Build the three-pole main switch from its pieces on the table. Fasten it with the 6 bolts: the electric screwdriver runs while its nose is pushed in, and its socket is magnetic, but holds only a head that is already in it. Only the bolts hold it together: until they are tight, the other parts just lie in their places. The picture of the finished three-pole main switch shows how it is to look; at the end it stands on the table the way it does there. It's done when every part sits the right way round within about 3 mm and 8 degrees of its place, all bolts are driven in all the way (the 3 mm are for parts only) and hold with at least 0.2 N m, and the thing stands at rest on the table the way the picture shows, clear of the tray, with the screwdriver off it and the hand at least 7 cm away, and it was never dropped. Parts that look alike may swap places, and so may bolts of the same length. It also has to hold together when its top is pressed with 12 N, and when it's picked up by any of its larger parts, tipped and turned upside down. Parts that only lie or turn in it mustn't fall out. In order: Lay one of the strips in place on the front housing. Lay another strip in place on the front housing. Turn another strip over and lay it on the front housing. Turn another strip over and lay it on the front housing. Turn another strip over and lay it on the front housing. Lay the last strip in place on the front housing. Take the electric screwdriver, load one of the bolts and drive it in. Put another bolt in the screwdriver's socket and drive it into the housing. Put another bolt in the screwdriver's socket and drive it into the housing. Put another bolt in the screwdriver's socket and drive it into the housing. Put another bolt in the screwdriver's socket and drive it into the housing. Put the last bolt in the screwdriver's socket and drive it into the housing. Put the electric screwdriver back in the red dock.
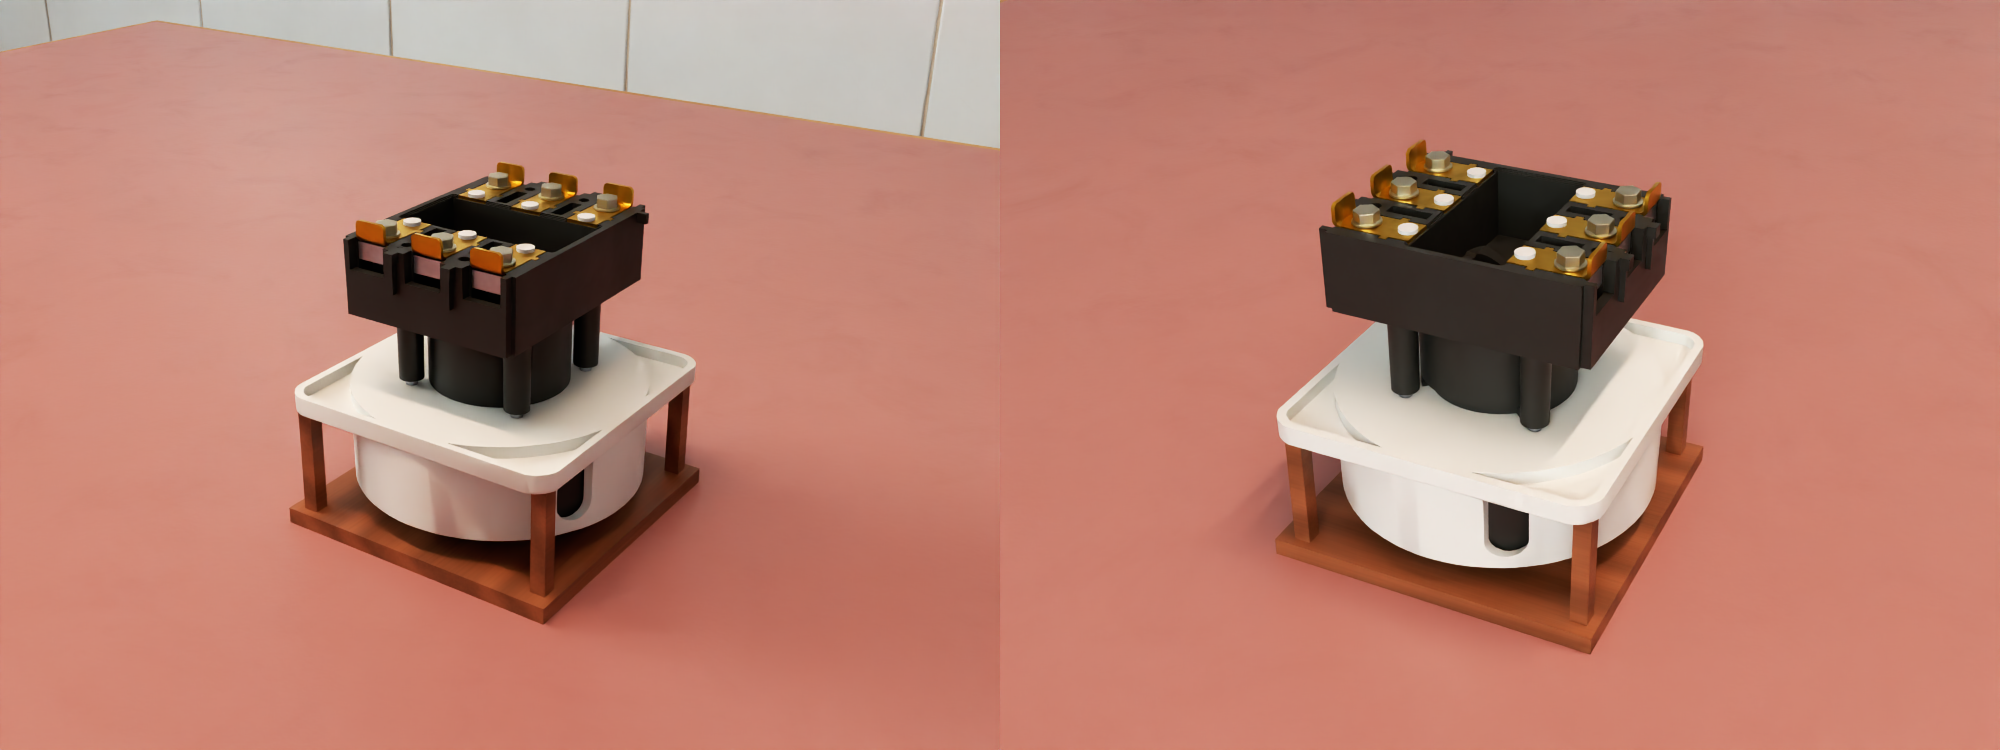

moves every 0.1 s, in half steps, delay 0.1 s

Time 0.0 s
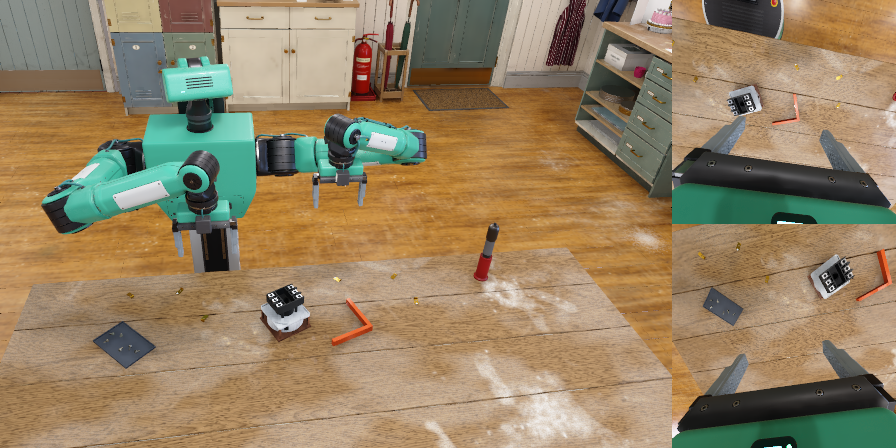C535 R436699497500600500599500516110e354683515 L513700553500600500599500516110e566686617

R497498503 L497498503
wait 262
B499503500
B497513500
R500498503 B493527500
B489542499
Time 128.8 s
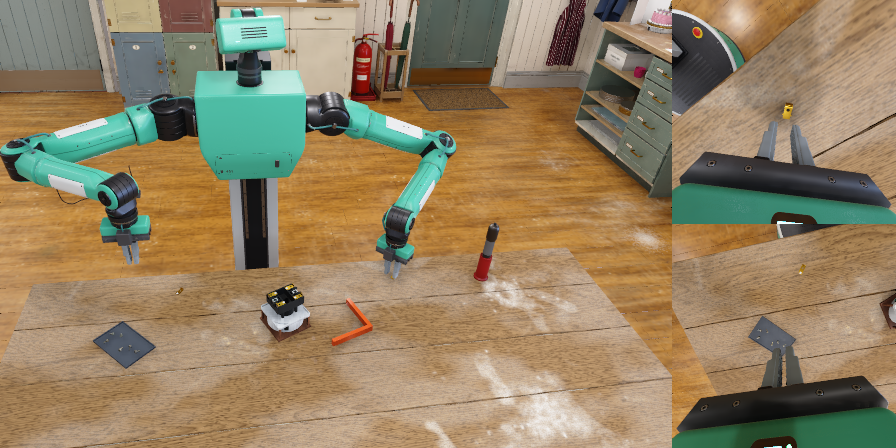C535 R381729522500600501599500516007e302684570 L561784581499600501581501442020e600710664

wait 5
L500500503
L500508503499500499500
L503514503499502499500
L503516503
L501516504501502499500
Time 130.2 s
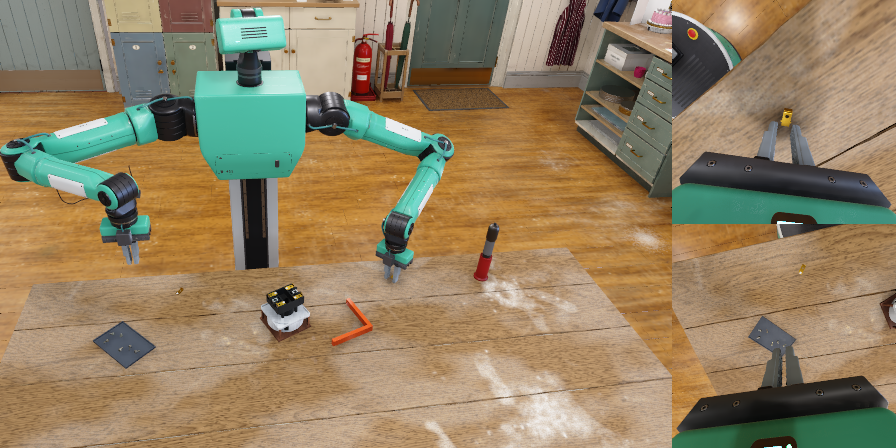C535 R381729522500600501599500516007e302684570 L561789582500600501580500440020e599713664

hold
L500500500
L500502500
L499502501497500500489
hold
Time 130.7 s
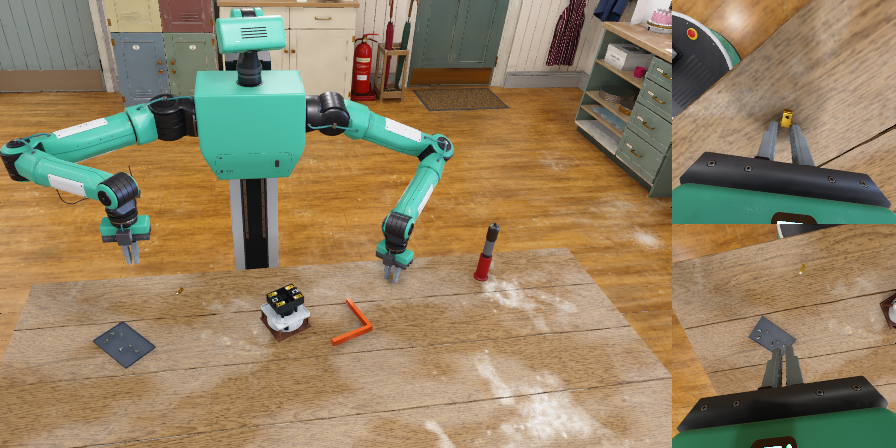C535 R381729522500600501599500516007e302684570 L561789582501600501580500440020e599713664

L500502500500500500500
hold
L500500500500500500497
hold
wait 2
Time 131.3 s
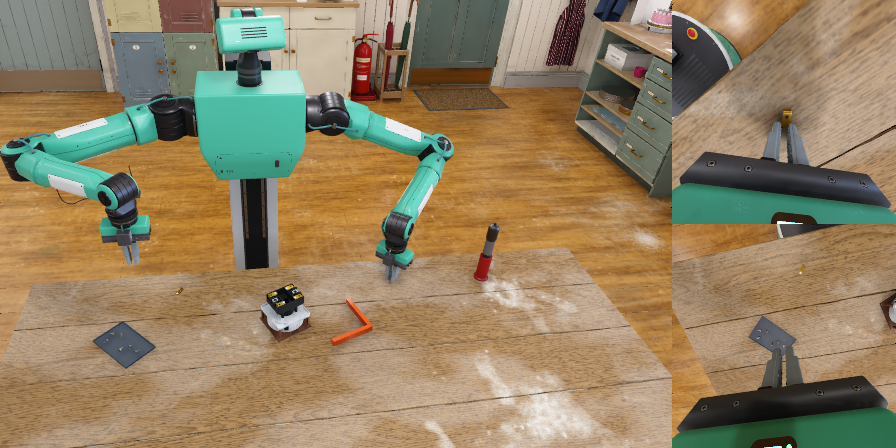C535 R381729522500600501599500516007e303684570 L561789582500600501580500440010e599713664

hold
Le483532511
hold
hold
hold
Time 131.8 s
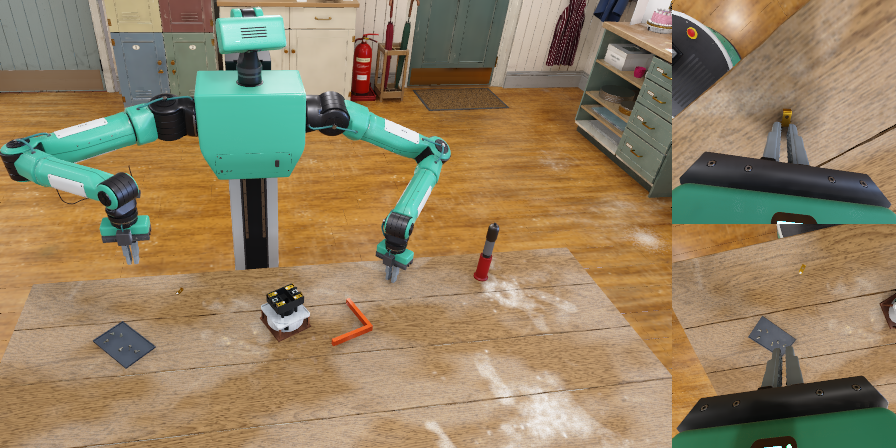C535 R381729522500600501599500516007e302684570 L561789582500600500580500440010e597717666

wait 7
R507498501501500499503 L500494503
R518500501504498493500 L500482503
R538500501510494484500 L497464500499504501500
R562500502515492476500 L490446496499516504500
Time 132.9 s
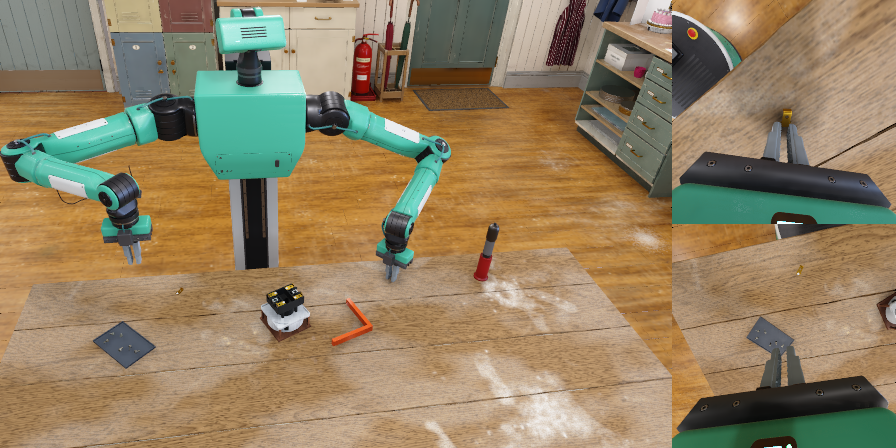C535 R383729522502600502599498517009e303684569 L561788582500600500580500440010e597716666

R581502504520490469500 L479440487494532509500
R593504502522488463500 L467448476490552516500
R599506505524488459500 L460458472486566520500
R603504506522490457500 L459462471482570521500
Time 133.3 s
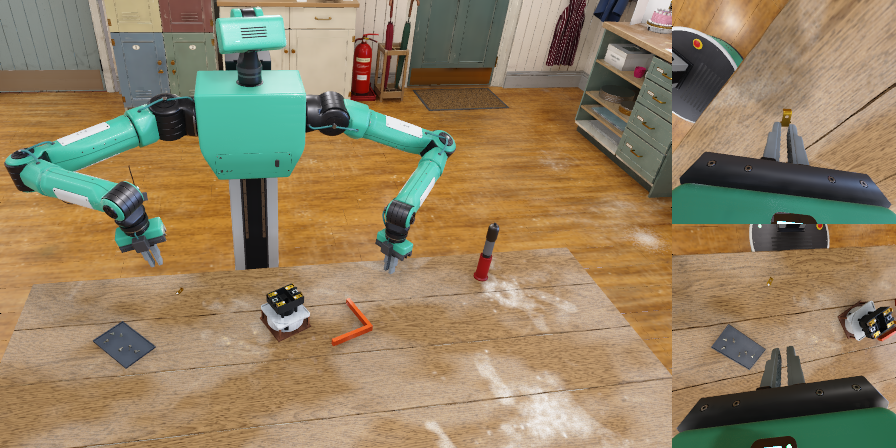C535 R399730522522596517594474522009e309689563 L557777579493600497565502424010e600710664

R603500506521490456500 L459464471477570520500
R602498505521490456500e545542469 L459466468476568519500
R602498505520490455500 L457466466473570516500
R602496502518490456500 L457466466470568516500
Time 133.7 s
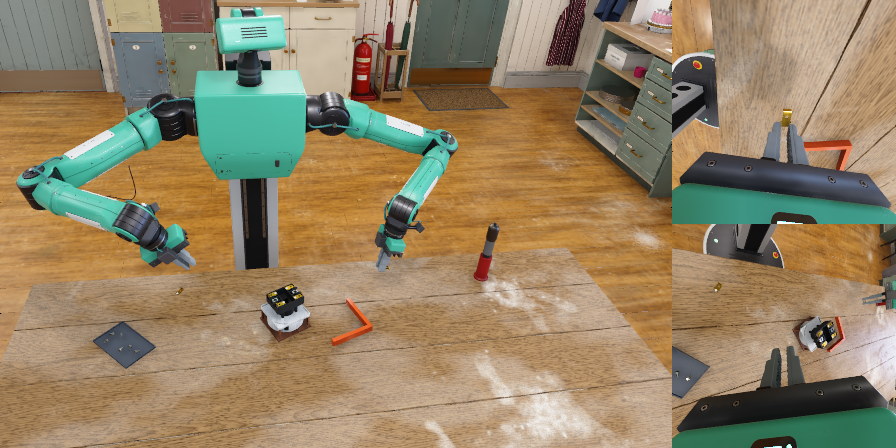C535 R421731523548581534579443522009e318697556 L549770572476597491519495402010e601709662

R600494501518492456500 L457464469466566514500
R600494501518494453500 L459464471463566514500
R598494501518494453500 L460464472460564512500
R599494502517494455500e575566487 L459464471458564512500
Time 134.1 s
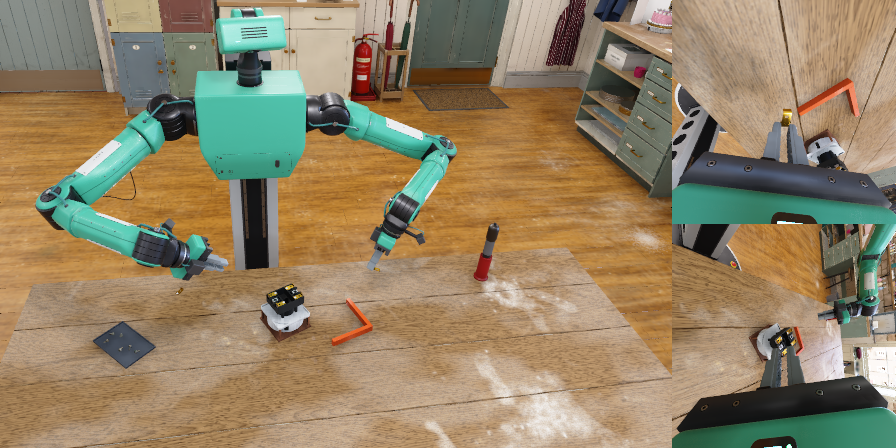C535 R442730522568556547556419517009e330710551 L540763565460590485473472408010e600712659

R599494502517496455500 L457464469455562512500
R598492501515498453500 L457464469452560509500
R592492501515498453500 L459464471451556507500
R591490499517498455500 L459462471448554507500
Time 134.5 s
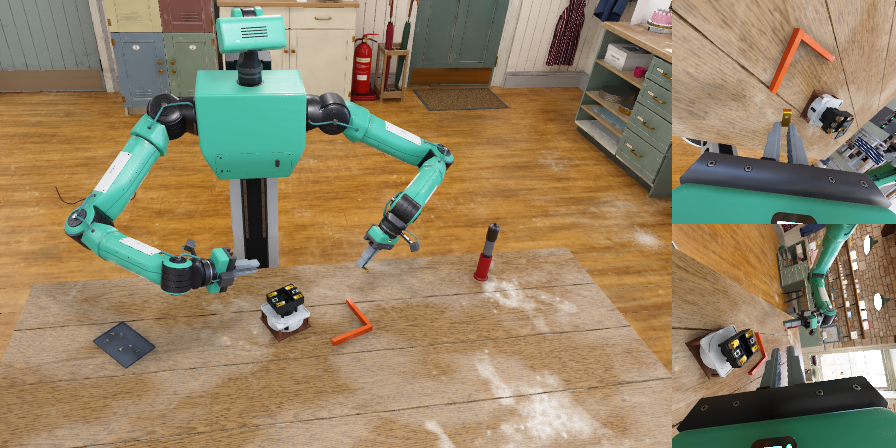C535 R464729522579525555525403507009e347724549 L531755558444580479441444442010e597718656

R582490502514500460500e605578522 L459462471445552507500
R569490510508502472500e594572531 L459460471443550506500
R552492518504502484500 L457458472441548503500
R535492518 L456458473438546503500e466552472
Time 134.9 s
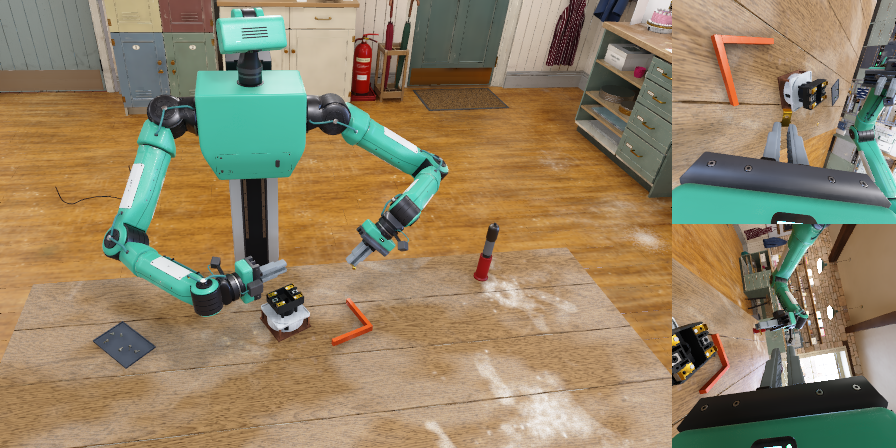C535 R481727523582496557497400498009e367740553 L523748551431568474431428494010e593727652

R518494515501500499500 L456460473436544502500
R506498508501500499500 L457464472436540502500
L460464469434536502500
L462462471431534502500
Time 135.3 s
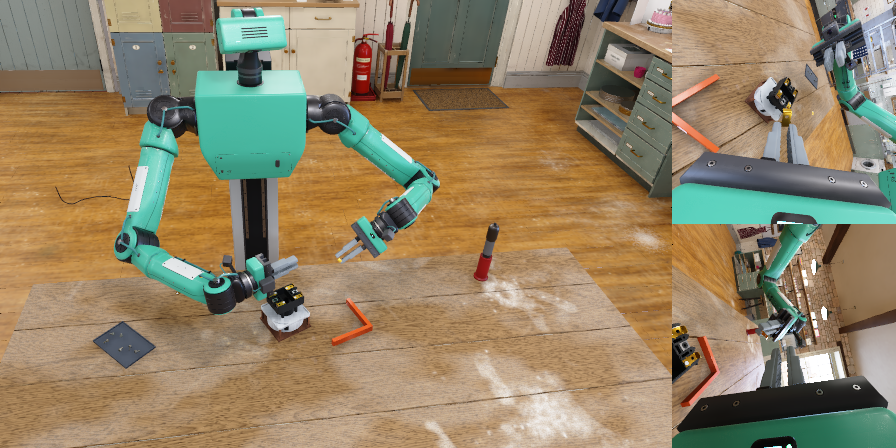C535 R487726525582493557494400497009e372742554 L514740545421554470439436547010e586737646

L460464472431532499500
L459472473428530499500
L457482472434524499500
L453492473446518500500e443548472
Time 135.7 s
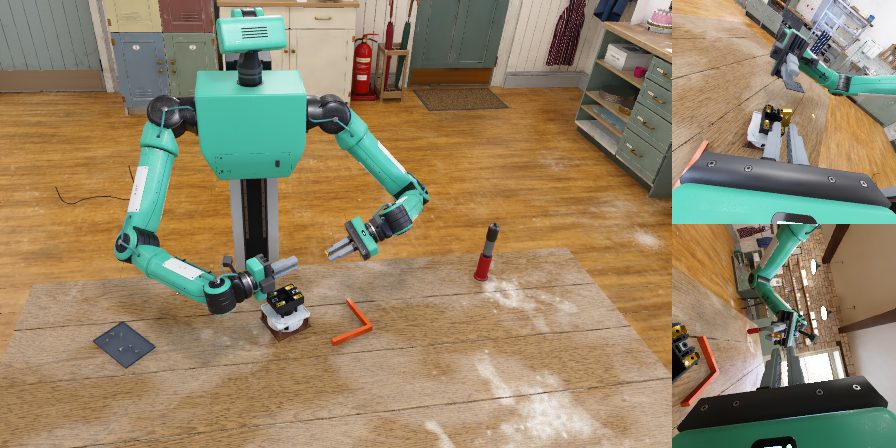C535 R487726525582493557494400497009e372742554 L506733539413537467455471585010e578746640

L450500476462512499500
L450508479477506500500
L456508482489502500500
L465506487
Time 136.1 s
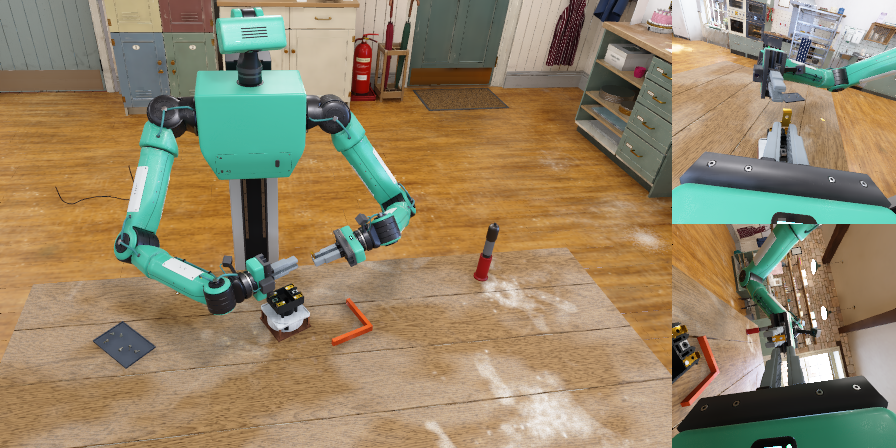C535 R487726525582493557494400497009e372742554 L497733533410527466464498593010e568754635

L477504494
L487502499
hold
hold
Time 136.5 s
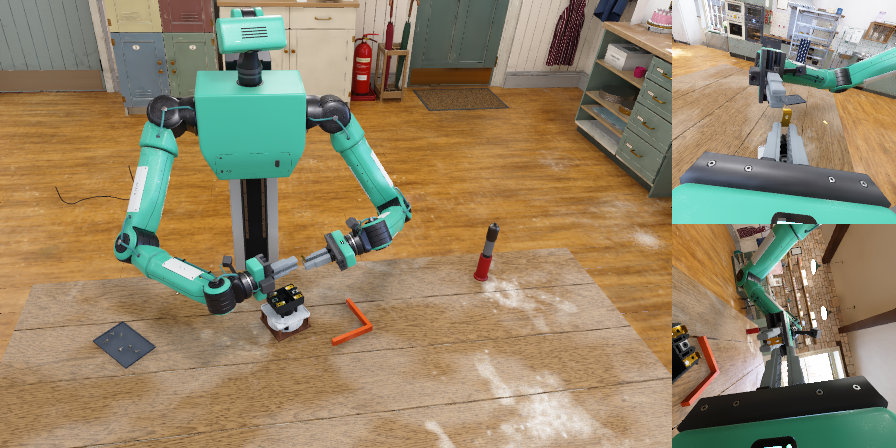C535 R487726525582493557494400497009e372742554 L491734531410526466465499594010e565756633

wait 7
R500498506
R504500513
R510500518499498499500
R511500520
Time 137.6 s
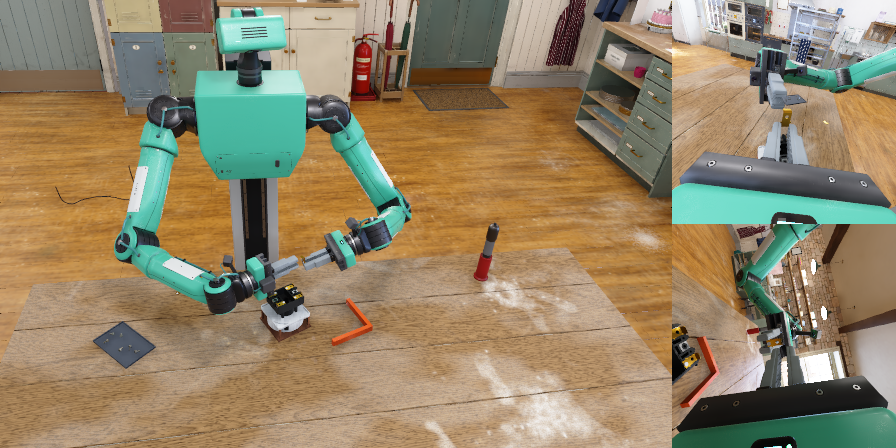C535 R487727526582493557494400496009e372742555 L491734531410526466464499593010e565756633

R511500520499498499500
R511500517
R510498513
hold
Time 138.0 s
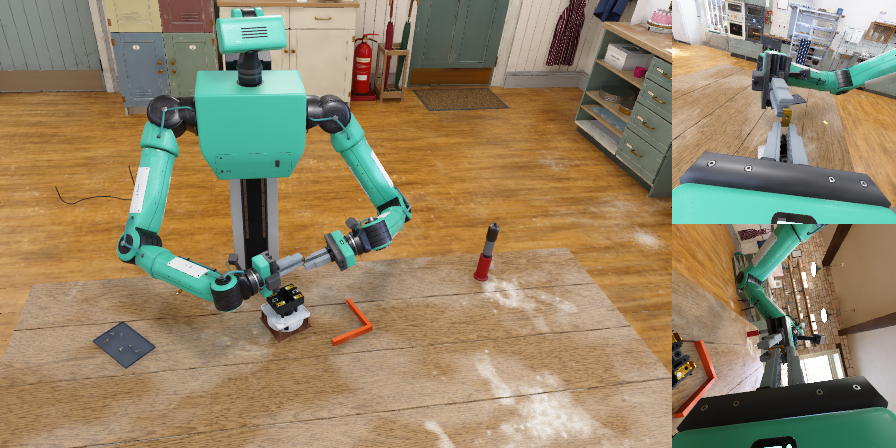C535 R490727530581493558493400497009e373744556 L491734531410526466464499593010e565756633

hold
L499498501
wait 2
R499498501500500500491
hold
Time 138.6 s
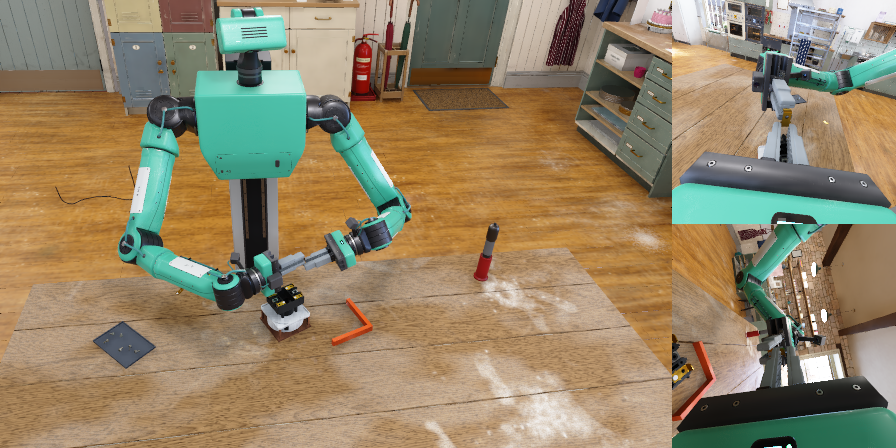C535 R491727530581493558493400497009e374744556 L491734531410526466464499593010e565756632

hold
hold
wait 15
L497496503499500499510
hold
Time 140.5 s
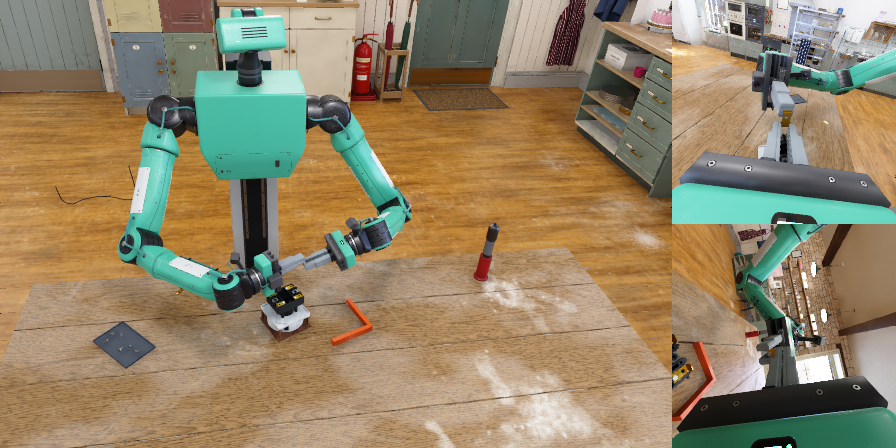C535 R491727530581493558493400497000e374744556 L491734531410526466464499593010e565756632

L499498501
hold
L504498504
L514494508
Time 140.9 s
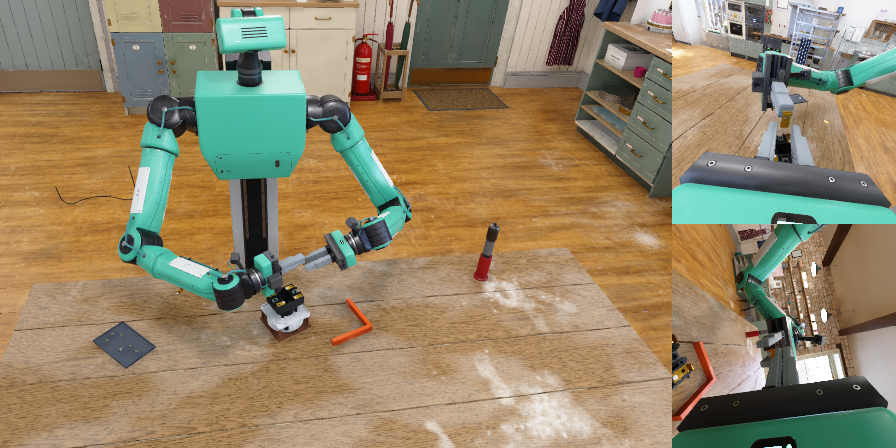C535 R491727530581493558493400497000e374744556 L491734531410527466464500593020e565756632

R494498500499500501500 L531490514500500500540
R484502496497500503500 L547486518500500497540
R484512496490500516500 L561488524500502492540
R490526504479500533500 L574490531497504483500
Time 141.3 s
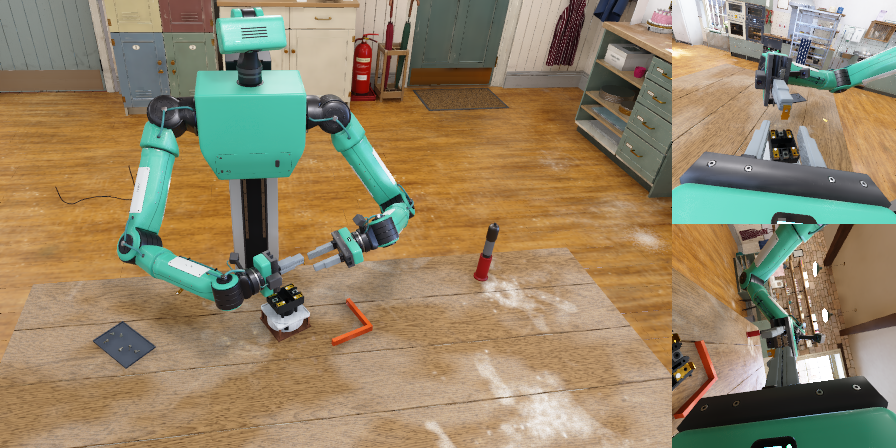C535 R490727530581494558494400498000e373743555 L498733533410527466464500593051e569753636

R499538513466500548500 L582492536496504479500e548460531
R500548517459500558500 L584494541496506473500
R499550516455500562500 L585496542496506470500
R496550513454500564500 L589496541497508469500
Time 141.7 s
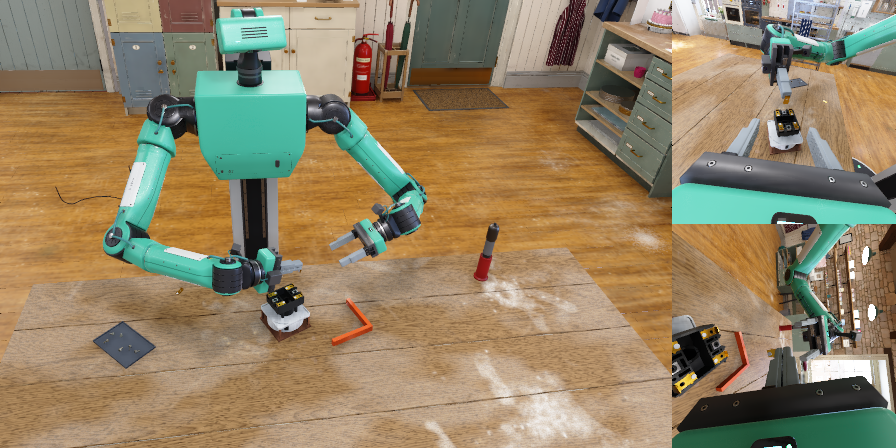C535 R489735532577532555526405519000e367732547 L515731540414539467468507594070e579745643

R496550513454500567500 L592496541498508470500
R494548511455500565500 L592494541497508472500e540446534
R493544510456500561500 L592496541497510472500
R492538509459502555500 L592496541498510470500
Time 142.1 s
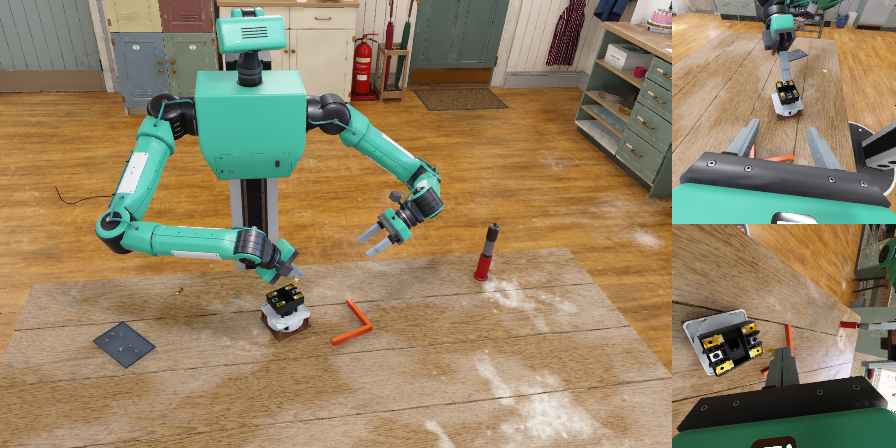C535 R489746534550579537564438545000e372713536 L535731549423556470475516596070e589732651

R492530509465502550500 L594494542500510469500
R493524507472500540500 L594494545498510470500
R494520506476500533500 L594494545500512472500
R493520504479500530500 L594494542501512470500
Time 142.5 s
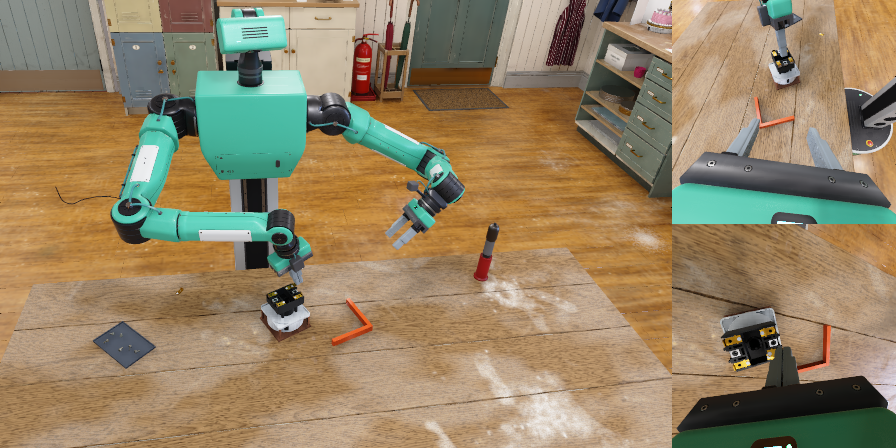C535 R488754535518597513580478556000e385701531 L555730557434571475486521597070e596721659

R494518503482500524500 L595494540501512470500
R496512501485500518500 L596494539501514470500
R497506503490500513500 L596494539503514472500
L595494540503514472500e511462517
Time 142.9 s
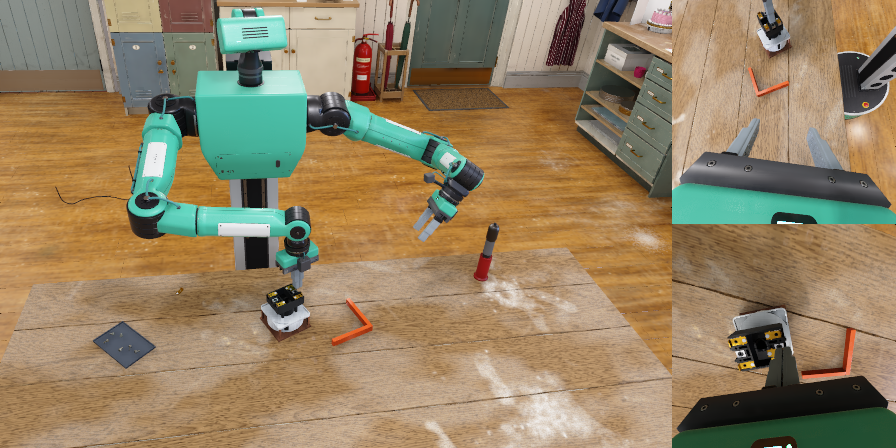C535 R487758536500600500582500557000e394696531 L576729565448583480500523597070e599713664

L594494542503514472500e511456520
L594494542504514470500
R497498503 L596494542505514472500e510456516
L598492543505514472500
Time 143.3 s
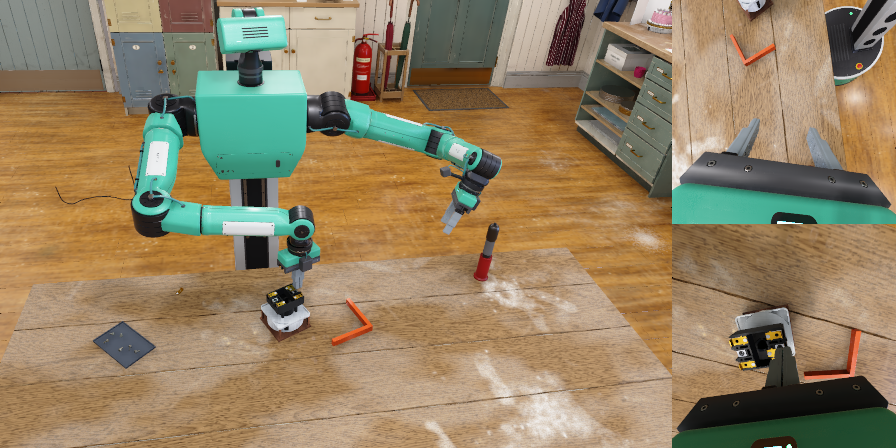C535 R487758536497600498582503557000e396695531 L596728574464592487514520597070e600706668

L598490543507514473500e506468511
L596492542507514473500e506464511
L594496539507516473500
L584504538507514476500
